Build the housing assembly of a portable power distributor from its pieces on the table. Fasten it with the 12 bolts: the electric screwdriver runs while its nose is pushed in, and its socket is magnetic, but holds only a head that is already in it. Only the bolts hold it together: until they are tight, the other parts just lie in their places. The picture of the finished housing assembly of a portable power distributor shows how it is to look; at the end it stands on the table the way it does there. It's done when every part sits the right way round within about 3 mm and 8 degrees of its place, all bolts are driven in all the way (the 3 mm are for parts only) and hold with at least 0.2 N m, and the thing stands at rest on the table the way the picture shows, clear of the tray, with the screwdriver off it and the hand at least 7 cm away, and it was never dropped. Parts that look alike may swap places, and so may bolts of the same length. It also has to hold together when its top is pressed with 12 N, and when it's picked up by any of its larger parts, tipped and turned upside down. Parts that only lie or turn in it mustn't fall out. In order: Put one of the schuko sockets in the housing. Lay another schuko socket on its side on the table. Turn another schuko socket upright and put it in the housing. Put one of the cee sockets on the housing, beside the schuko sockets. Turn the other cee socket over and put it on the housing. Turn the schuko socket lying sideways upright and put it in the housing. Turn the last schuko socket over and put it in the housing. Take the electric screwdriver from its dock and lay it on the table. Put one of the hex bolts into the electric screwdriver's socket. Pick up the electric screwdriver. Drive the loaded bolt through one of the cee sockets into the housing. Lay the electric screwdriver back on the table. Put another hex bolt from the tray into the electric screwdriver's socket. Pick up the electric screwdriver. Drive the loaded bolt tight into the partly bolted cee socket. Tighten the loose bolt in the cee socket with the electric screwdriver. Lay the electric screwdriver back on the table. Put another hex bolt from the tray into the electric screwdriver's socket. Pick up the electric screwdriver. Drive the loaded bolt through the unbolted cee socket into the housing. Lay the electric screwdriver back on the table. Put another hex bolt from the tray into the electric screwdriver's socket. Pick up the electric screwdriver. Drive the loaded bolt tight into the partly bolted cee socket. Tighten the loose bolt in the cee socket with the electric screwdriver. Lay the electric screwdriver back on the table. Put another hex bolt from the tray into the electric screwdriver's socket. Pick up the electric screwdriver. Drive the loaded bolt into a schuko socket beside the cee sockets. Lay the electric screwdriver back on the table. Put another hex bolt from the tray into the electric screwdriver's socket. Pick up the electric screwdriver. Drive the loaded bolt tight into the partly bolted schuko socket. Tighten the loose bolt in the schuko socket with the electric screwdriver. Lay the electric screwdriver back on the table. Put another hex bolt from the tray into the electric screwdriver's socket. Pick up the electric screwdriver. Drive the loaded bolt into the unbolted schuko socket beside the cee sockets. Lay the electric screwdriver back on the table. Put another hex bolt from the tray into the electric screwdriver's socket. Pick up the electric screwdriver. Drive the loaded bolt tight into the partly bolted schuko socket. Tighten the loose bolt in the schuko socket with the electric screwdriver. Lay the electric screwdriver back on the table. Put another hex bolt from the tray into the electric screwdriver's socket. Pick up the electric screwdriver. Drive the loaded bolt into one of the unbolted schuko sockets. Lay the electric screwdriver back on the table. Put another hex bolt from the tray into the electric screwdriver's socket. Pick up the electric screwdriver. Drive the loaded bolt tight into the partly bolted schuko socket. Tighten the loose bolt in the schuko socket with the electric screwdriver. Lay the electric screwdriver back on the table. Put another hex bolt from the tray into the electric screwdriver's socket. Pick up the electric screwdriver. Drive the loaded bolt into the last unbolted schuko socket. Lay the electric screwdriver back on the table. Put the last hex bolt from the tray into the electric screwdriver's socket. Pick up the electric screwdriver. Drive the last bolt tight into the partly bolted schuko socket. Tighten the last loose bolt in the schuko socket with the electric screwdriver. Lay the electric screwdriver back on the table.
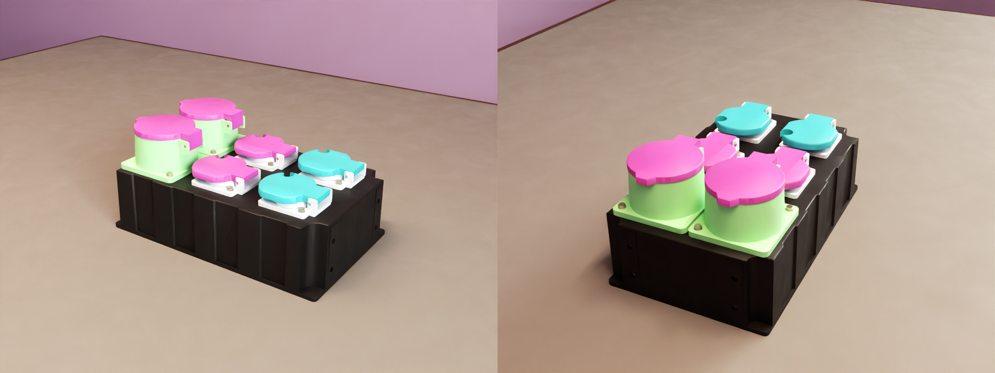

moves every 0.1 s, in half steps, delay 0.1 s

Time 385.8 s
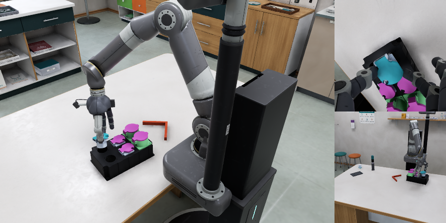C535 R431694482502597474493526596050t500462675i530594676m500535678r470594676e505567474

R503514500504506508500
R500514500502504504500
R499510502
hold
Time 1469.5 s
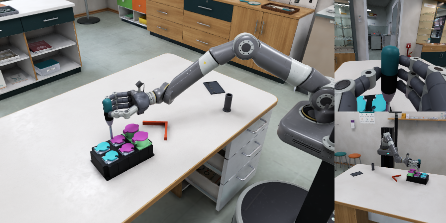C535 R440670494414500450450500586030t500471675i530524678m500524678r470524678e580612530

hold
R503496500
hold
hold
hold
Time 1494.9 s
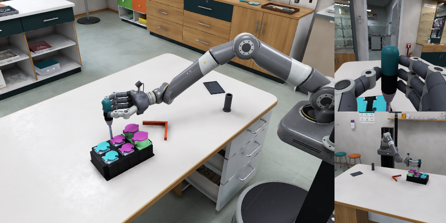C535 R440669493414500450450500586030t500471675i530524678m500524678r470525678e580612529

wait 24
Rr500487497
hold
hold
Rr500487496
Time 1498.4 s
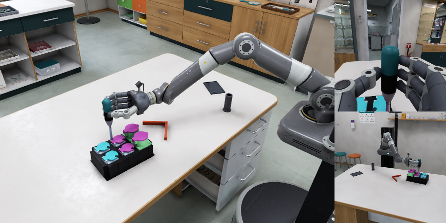C535 R440670493414500450450500586030t500471675i530524678m500524678r470524678e580612529

hold
hold
R501496498
hold
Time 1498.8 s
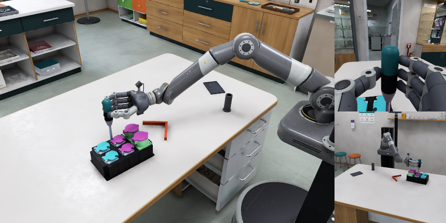C535 R440670493414500450450500586030t500471675i530524678m500524678r470524678e580612529

hold
R500498500
hold
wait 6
R500498500502500501500
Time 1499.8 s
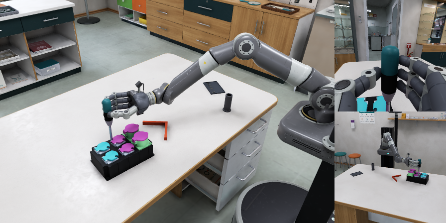C535 R440669493414500450450500586030t500471675i530524678m500524678r470524678e580612529

hold
hold
hold
hold
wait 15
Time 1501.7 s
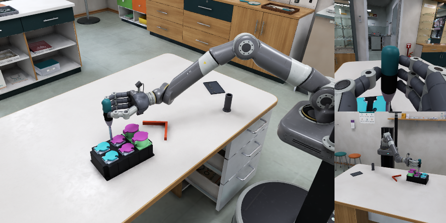C535 R440669493414500450450500586030t500471675i530524678m500524678r470524678e580612529

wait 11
R502498501
R502500501
R502502504
R500502506
R499502504m500487496
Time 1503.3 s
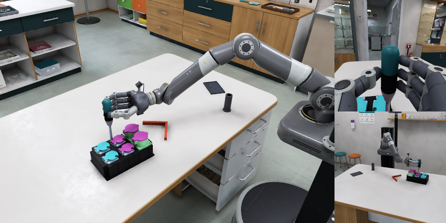C535 R440670493414500450450500586030t500471675i530524678m500524678r470524678e580612529

R497502497
R501502496
R507502498
R505502504
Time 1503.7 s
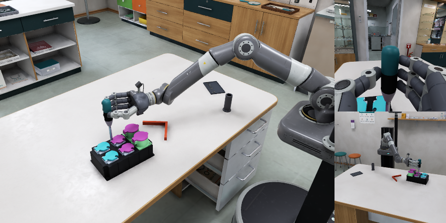C535 R440670493414500450450500586030t500471675i530524678m500524678r470524678e580612529

R499502507
R496502505
R496502499
R498502496
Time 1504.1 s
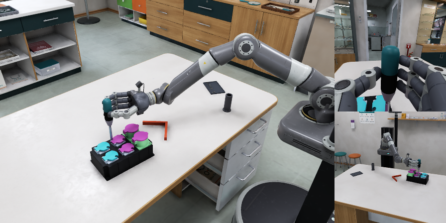C535 R440670493414500450450500586030t500471675i530524678m500524678r470524678e580613529

R505504497
R506504502
R499504507
R493504505
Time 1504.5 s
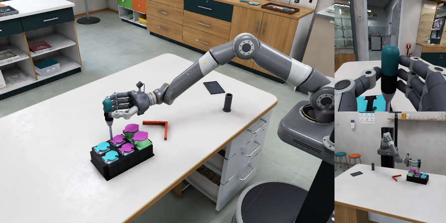C535 R441670493414500450450500586030t500471675i530524678m500524678r470524678e580612530

R494506498
R499506492
R505506494
R507504498
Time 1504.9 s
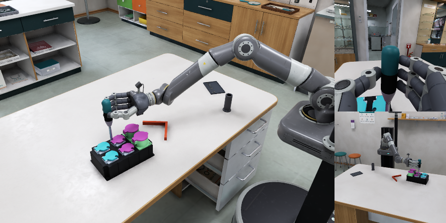C535 R440670493414500450450500586030t500471675i530524678m500524678r470524678e580613529

R502504501
R496506502
hold
hold
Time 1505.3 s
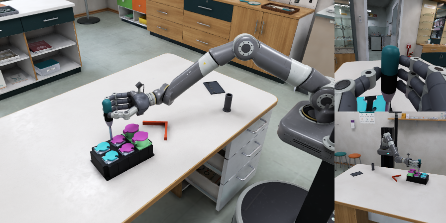C535 R440670493414500450450500586030t500471675i530524678m500524678r470524678e580613529

hold
hold
hold
hold
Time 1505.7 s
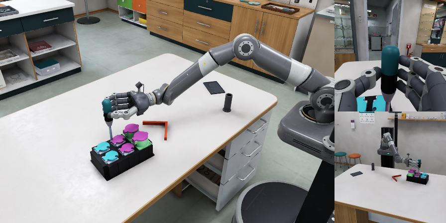C535 R440670493414500450450500586030t500471675i530524678m500524678r470524678e580613529

hold
hold
hold
hold
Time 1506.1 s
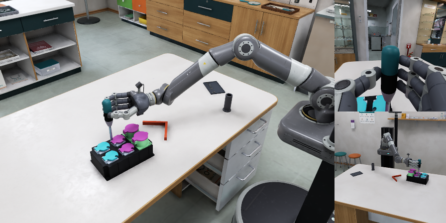C535 R440670493414500450450500586030t500471675i530524678m500524678r470524678e580613529

hold
hold
hold
hold
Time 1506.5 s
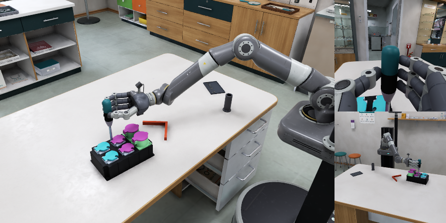C535 R440670493414500450450500586030t500471675i530524678m500524678r470524678e580613529

hold
hold
hold
hold
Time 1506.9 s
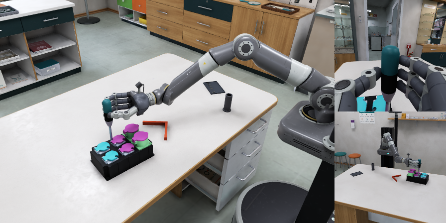C535 R440670493414500450450500586030t500471675i530524678m500524678r470524678e580613529

hold
hold
hold
Rr500487496
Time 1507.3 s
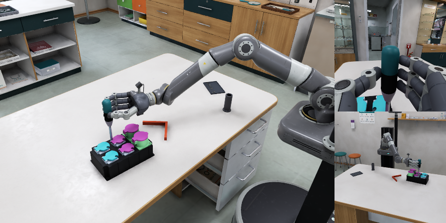C535 R440670493414500450450500586030t500471675i530524678m500524678r470524678e580613529

hold
hold
hold
hold
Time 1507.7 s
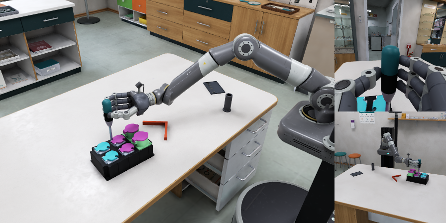C535 R440670493414500450450500586030t500471675i530524678m500524678r470524678e580613529

hold
hold
hold
hold
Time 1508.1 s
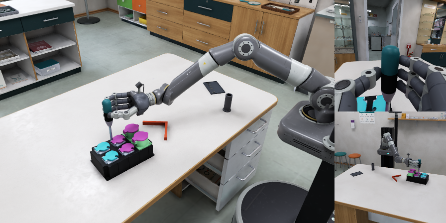C535 R440670493414500450450500586030t500471675i530524678m500524678r470524678e580613529

hold
hold
hold
hold
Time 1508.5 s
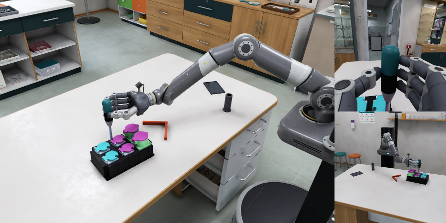C535 R440670493414500450450500586030t500471675i530524678m500524678r470524678e580613529

hold
hold
hold
hold
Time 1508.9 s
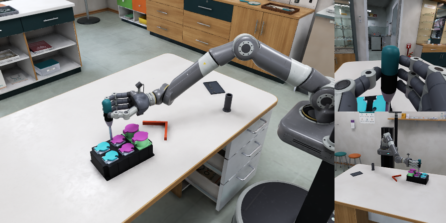C535 R440670493414500450450500586030t500471675i530524678m500524678r470524678e580613529

hold
hold
hold
hold
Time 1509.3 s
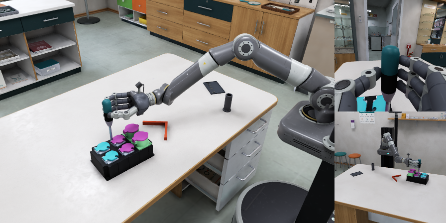C535 R440670493414500450450500586030t500471675i530524678m500524678r470524678e580613529

hold
hold
hold
hold
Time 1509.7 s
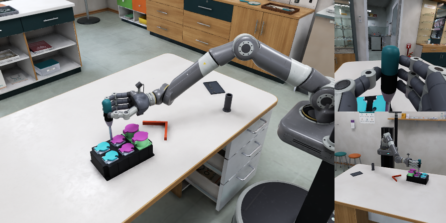C535 R440670493414500450450500586030t500471675i530524678m500524678r470524678e580613529

hold
hold
hold
hold
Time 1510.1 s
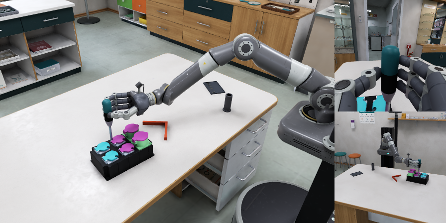C535 R440670493414500450450500586030t500471675i530524678m500524678r470524678e580613529

hold
hold
hold
hold
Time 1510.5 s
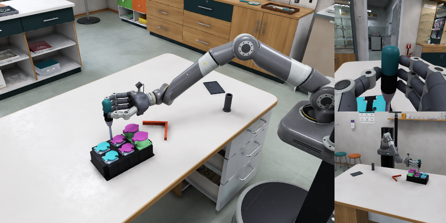C535 R440670493414500450450500586030t500471675i530524678m500524678r470524678e580613529

hold
hold
hold
hold
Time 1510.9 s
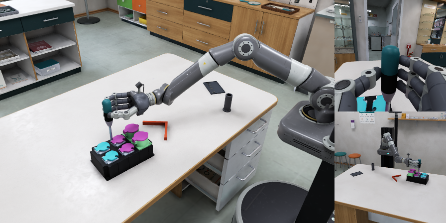C535 R440670493414500450450500586030t500471675i530524678m500524678r470524678e580613529

R500504500
R502502501
R502498501
R502496501i500486496
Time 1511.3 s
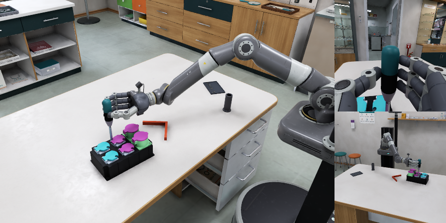C535 R440670493414500450450500586030t500471675i530524678m500524678r470524678e580613529

R500494500
hold
R500494500
hold
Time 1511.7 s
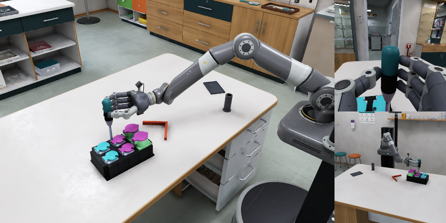C535 R440670493414500450450500586030t500471675i530524678m500524678r470524678e580612529

hold
hold
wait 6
R502498501
hold
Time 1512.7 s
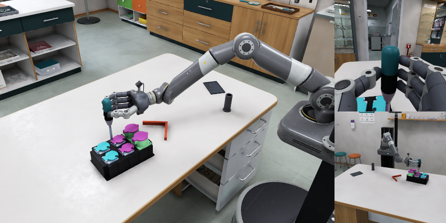C535 R440669493414500450450500586030t500471675i530524678m500524678r470524678e580612529

hold
hold
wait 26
R502498501
R500498503
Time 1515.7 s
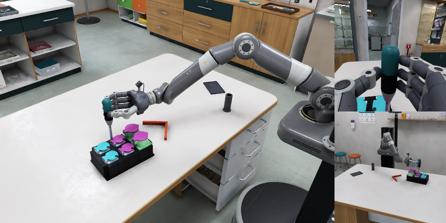C535 R440669493414500450450500586030t500471675i530524678m500524678r470524678e580612529

R500498506
hold
hold
hold
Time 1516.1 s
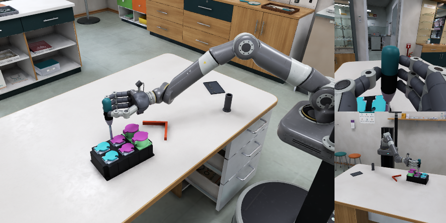C535 R440669494414500450450500586030t500471675i530524678m500524678r470524678e580612530

hold
hold
hold
hold
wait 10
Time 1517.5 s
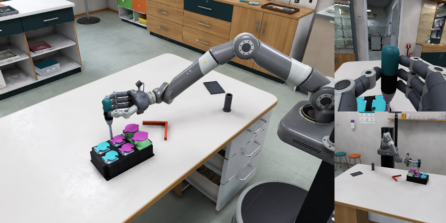C535 R440669494414500450450500586030t500471675i530524678m500524678r470524678e580612530

hold
hold
hold
hold
hold
hold
Rr500486495
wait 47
R500500500
R499502502
R499502502
R500500497i500486495
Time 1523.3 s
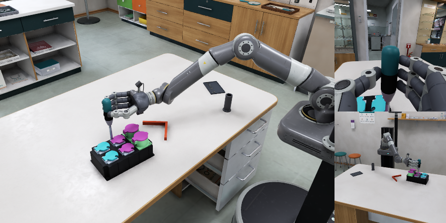C535 R440670494414500450450500586030t500471675i530524678m500524678r470524678e580612530

R505498494
R507498498
R505498504
R498498506
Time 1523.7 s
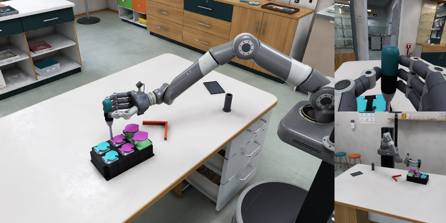C535 R440670494414500450450500586030t500471675i530524678m500524678r470524678e580612530

R493498502
R497498497
R504500493r500487496
R507498498
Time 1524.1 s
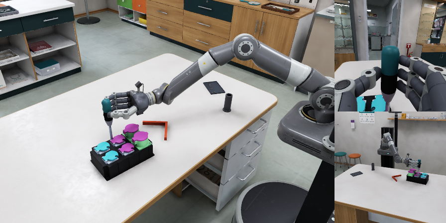C535 R440670494414500450450500586030t500471675i530524678m500524678r470524678e580613530

R505498504
R499498507
R493498505
R496500499
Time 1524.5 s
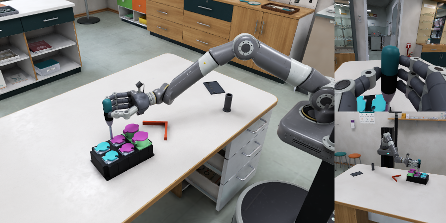C535 R440670494414500450450500586030t500471675i530524678m500524678r470524678e580613530

R502500494
R507500498
R506500502
R502498504
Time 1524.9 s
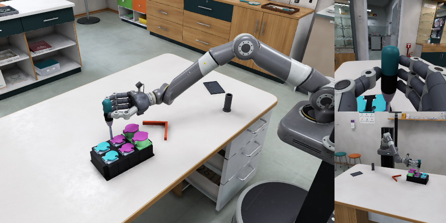C535 R440671494414500450450500586030t500471675i530524678m500524678r470524678e580613530

R496500502
hold
hold
hold
hold
